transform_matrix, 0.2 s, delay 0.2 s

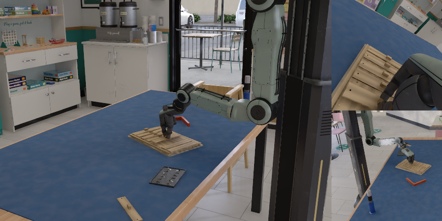R 342 -375 45, 3 -5 -100, 26 -96 5, 0, tips 19 44 149, 22 65 150, 8 54 76, -13 51 68. Base. Camera 741 1207 637, -23 -93 -28, -97 24 -1
matrix: 0.965 0.259 0.028 0.342 0.260 -0.964 -0.049 -0.375 0.015 0.054 -0.998 0.045; gripper: 0.000; thumb: 0.019 0.044 0.149; index: 0.022 0.065 0.150; middle: 0.008 0.054 0.076; ring: -0.013 0.051 0.068
base: 0.000 0.000 0.000

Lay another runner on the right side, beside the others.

matrix: 0.965 0.259 0.035 0.342 0.260 -0.964 -0.054 -0.375 0.020 0.061 -0.998 0.040; thumb: 0.021 0.063 0.143; index: 0.025 0.047 0.144; middle: 0.008 0.053 0.077
